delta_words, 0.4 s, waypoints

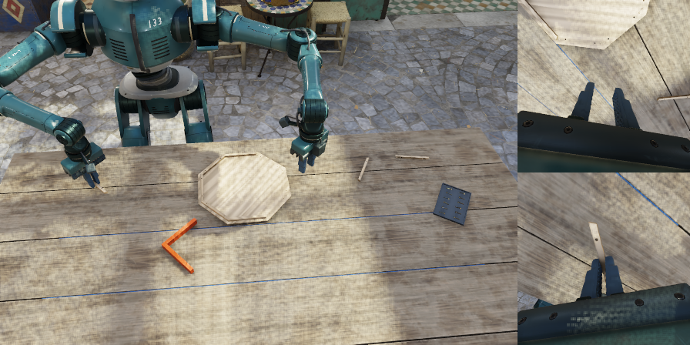R -511 951 811, 1 100 -1, -63 0 -78, 8. L 146 880 817, 0 100 0, 71 0 71, 30. Base. Camera 1064, 0 75 67, 100 0 0

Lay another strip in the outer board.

R right 0 tipaway 0 close 8 L down 1 tipaway 0 B500527500
